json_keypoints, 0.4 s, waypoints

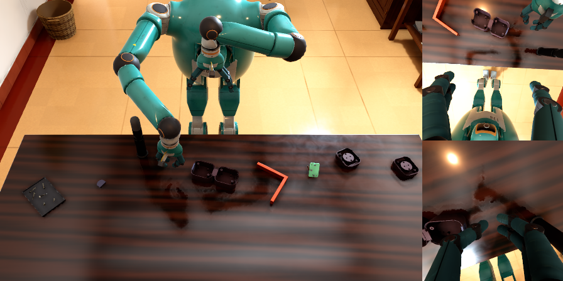R 604 -169 851, -13 -8 -99, -29 -95 11, 14, tips 0 -16 145, 12 15 146, -12 15 147. L 439 -20 1084, 0 0 -100, 0 -100 0, 126, tips 0 75 145, 12 -74 147, -12 -74 147. Base. Camera 1386 -30 1935, -64 1 -77, 1 100 1
{"right": {"points": [618.9, -159.7, 969.8, 608.7, -152.8, 849.2, 598.7, -185.3, 853.0], "thumb": [0.0, -16.1, 145.5], "index": [11.5, 15.0, 146.2], "middle": [-11.5, 15.2, 146.9]}, "left": {"points": [438.9, -19.7, 1204.4, 439.5, -93.1, 1084.6, 438.8, 53.0, 1084.2], "thumb": [0.0, 75.1, 145.5], "index": [11.5, -74.1, 146.5], "middle": [-11.5, -74.1, 146.5]}, "base": [0.0, 0.0, 0.000]}

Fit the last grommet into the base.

{"right": {"points": [619.0, -160.2, 969.5, 608.8, -153.4, 849.0, 598.9, -185.6, 852.8], "thumb": [0.0, -15.8, 145.0], "index": [11.5, 15.2, 146.1], "middle": [-11.5, 15.1, 147.0]}, "left": {"points": [438.8, -20.5, 1204.1, 439.4, -93.8, 1084.2, 438.7, 52.3, 1083.9]}, "base": [14.2, -57.3, 0.000]}
